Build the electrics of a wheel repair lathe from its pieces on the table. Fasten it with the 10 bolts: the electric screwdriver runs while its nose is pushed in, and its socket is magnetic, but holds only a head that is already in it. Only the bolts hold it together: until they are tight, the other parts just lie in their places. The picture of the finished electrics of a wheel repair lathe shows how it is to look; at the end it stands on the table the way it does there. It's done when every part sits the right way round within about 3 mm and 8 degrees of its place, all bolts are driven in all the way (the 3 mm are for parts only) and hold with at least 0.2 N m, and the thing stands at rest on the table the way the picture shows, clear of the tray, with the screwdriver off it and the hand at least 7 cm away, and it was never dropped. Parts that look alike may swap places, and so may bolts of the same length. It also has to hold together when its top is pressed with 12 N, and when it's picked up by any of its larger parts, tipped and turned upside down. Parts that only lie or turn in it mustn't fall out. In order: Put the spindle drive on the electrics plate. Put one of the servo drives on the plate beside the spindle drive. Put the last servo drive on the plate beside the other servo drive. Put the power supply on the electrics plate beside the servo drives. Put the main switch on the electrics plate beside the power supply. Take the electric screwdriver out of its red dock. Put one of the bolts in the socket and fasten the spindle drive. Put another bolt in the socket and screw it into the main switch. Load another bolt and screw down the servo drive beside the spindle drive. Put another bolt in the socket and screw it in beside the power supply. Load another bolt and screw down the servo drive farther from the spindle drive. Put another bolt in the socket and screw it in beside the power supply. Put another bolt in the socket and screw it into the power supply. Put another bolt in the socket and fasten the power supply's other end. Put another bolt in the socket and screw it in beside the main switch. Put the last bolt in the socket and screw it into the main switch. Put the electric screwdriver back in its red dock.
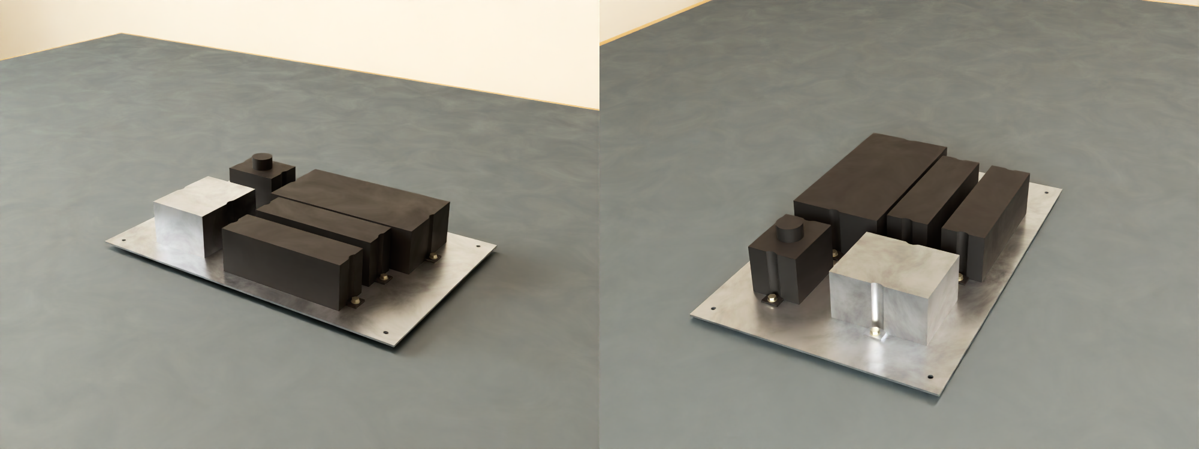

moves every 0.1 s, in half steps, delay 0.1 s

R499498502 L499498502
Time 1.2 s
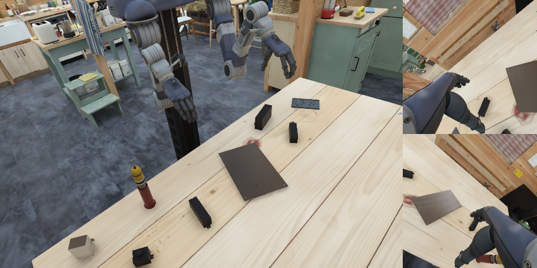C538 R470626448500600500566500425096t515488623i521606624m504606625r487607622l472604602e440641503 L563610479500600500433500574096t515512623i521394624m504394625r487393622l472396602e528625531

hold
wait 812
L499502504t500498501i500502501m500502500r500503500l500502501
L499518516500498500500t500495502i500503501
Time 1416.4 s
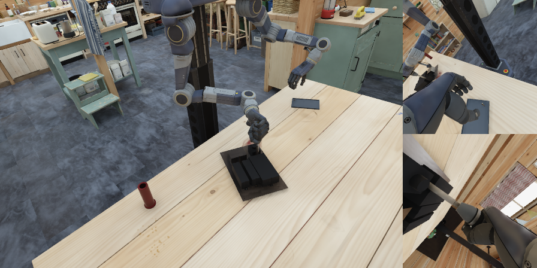C538 R532657432445510417583506445000t535564603i520537569m505536568r490533562l477537554e463640506 L617674563500600499597501524049t515485625i521421626m504421625r487421622l473419609e589614615

Rr500508491
hold
hold
hold
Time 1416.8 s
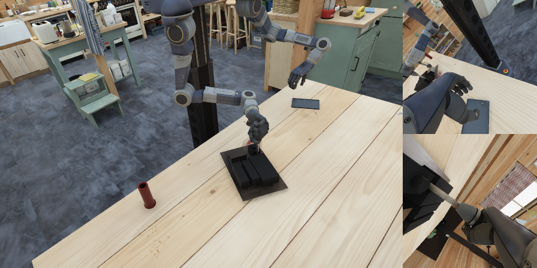C538 R532657432445510417583506445000t535564603i520537569m505536568r491533562l477537554e463640506 L617674563500600499597501524049t515485625i521421626m504421625r487421622l473419609e590614615

hold
hold
hold
Rm500508492
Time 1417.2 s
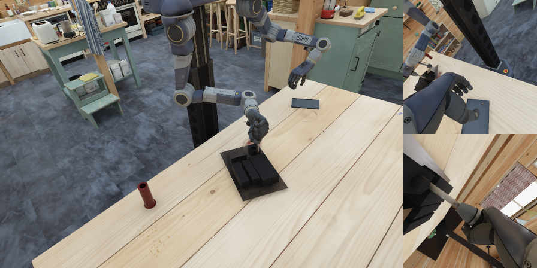C538 R532657432445510417583506445000t535564603i520537569m505536568r491533562l477537554e463640506 L617674563500600499597501524049t515485625i521421626m504421625r487421622l473419609e590614615

hold
hold
hold
Rm500508491
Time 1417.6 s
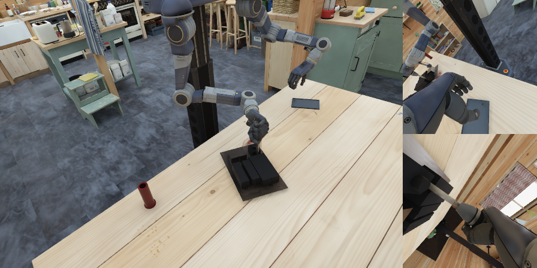C538 R532657432445510417583506445000t535564603i520537569m505536568r491533562l477537554e463640506 L617674563500600499597501524049t515485625i521421626m504421625r487421622l473419609e590614615

hold
Rr499508491
Ri500508489
hold
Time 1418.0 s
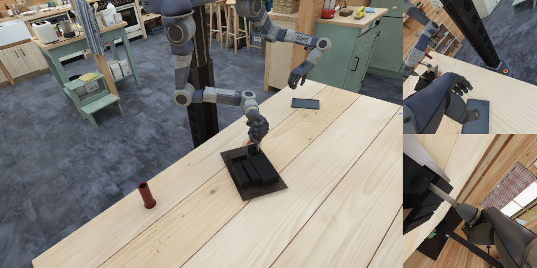C538 R532657432445510417583506445000t535564603i520537569m506536568r491533562l477537554e463640506 L617674563500600499597501524049t515485625i521421626m504421625r487421622l473419609e590614615

hold
hold
hold
hold
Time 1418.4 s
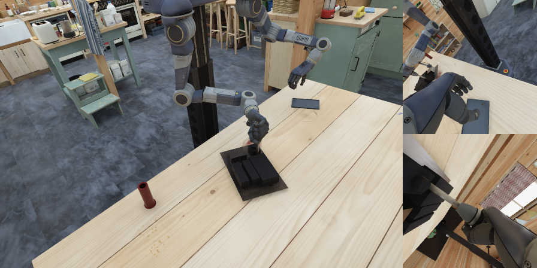C538 R532657432445510417583506445000t535564603i520537569m506536568r491533562l477537554e463640506 L617674563500600499597501524049t515485625i521421626m504421625r487421622l473419609e589614615

hold
Ri501508489
hold
hold
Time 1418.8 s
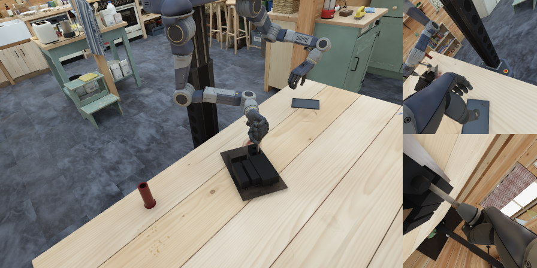C538 R532657432445510417583506445000t535564603i520537569m506536568r491533562l477537554e463640506 L617674563500600499597501524049t515485625i521421626m504421625r487421622l473419609e589614615

hold
hold
hold
hold
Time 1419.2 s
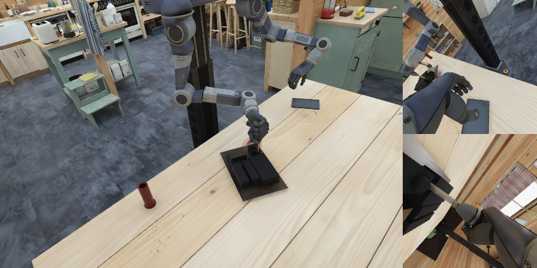C538 R532657432445510417583506445000t535564603i520537569m506536568r491533562l477537554e463640506 L617674563500600499597501524049t515485625i521421626m504421625r487421622l473419609e589614615

hold
hold
Rr498508492
hold
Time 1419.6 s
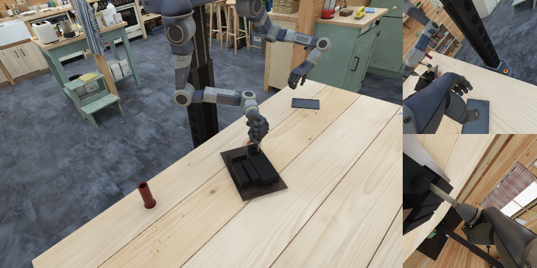C538 R532657432445510417583506445000t535564603i520537569m506536568r491533562l477537554e463640506 L617674563500600499597501524049t515485625i521421626m504421625r487421622l473419609e589614615

hold
hold
Rr499508491
Rl502501500
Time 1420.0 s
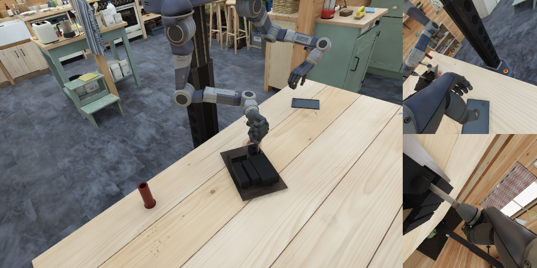C538 R532657432445510417583506445000t535564603i520537569m506536568r490533562l477537554e463640506 L617674563500600499597501524049t515485625i521421626m504421625r487421622l473419609e589614615

hold
hold
hold
Rr500508491
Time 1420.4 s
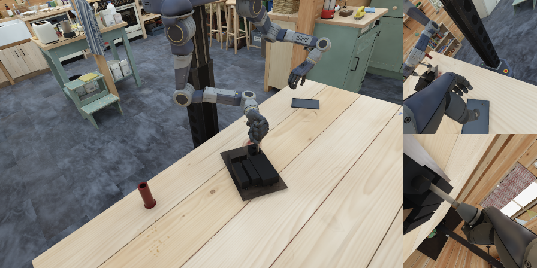C538 R532657432445510417583506445000t535564603i520537569m506536568r490533562l477537554e463640506 L617674563500600499597501524049t515485625i521421626m504421625r487421622l473419609e589614615

hold
hold
hold
hold
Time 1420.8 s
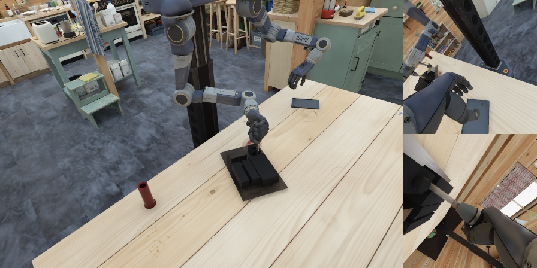C538 R532657432445510417583506445000t535564603i520537569m506536568r491533562l477537554e463640506 L617674563500600499597501524049t515485625i521421626m504421625r487421622l473419609e589614615

hold
hold
hold
hold
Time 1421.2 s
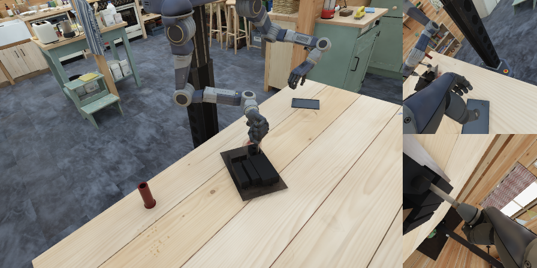C538 R532657432445510417583506445000t535564603i520537569m506536568r491533562l477537554e463640506 L617674563500600499597501524049t515485625i521421626m504421625r487421622l473419609e589614615

hold
hold
Rr499508491
hold
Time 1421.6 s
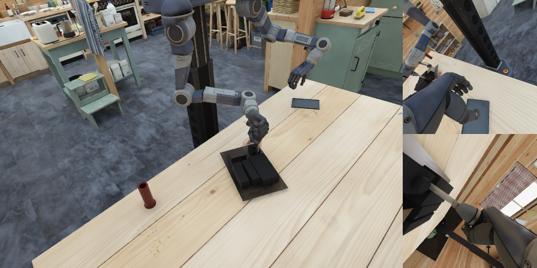C538 R532657432445510417584506445000t535564603i520537569m506536568r491533562l477537555e463640506 L617674563500600499597501524049t515485625i521421626m504421625r487421622l473419609e589614615

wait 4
Ri501507489
hold
hold
Rl501501500
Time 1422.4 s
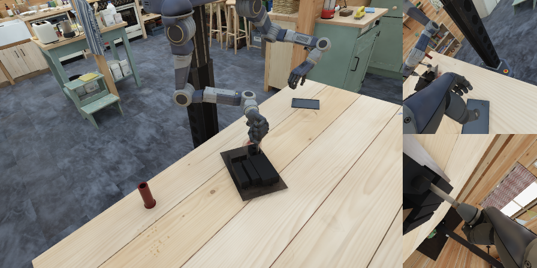C538 R532657432445510417583506445000t535564603i520537569m506536568r490533562l477537555e463640506 L617674563500600499597501524049t515485625i521421626m504421625r487421622l473419609e589614615

hold
hold
Rr498508492
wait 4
Rr499508491
hold
hold
hold
R496508499r500508491l502500499
hold
R494510501m499508491
hold
hold
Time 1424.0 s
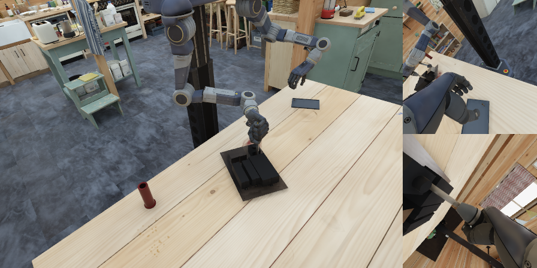C538 R532657432445510417583505445000t535564603i520537569m505536568r491533562l477537554e463640506 L617674563500600499597501524049t515485625i521421626m504421625r487421622l473419609e590614615

hold
hold
Rm500508491l502501500
Rr499508492
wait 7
Rl501502500
hold
hold
hold
Rl502501500
hold
hold
Ri500508489
hold
Rl502500500
hold
hold
hold
Ri501508489m500508492
Rl501501499
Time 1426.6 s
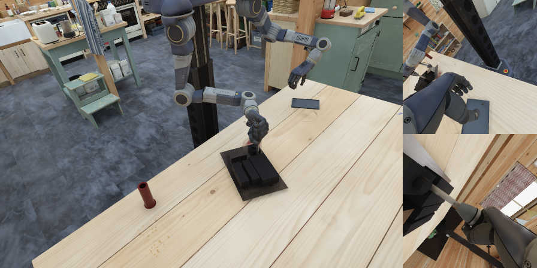C538 R532657432445510417583505445000t535564603i520537569m505536568r491533562l477537554e463640506 L617674563500600499597501524049t515485625i521421626m504421625r487421622l473419609e590614615

hold
hold
hold
Rl502501500
hold
hold
hold
hold
hold
hold
hold
Rm500508491
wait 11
Rr498508492
Ri501508489
hold
hold
Rr499508492
hold
hold
hold
Rr500508492
hold
hold
hold
hold
hold
hold
Rl502500500
hold
Rr499508491
hold
hold
hold
Rl501501500
hold
hold
R497500501
R500494500m499508491
R500492500l502501499
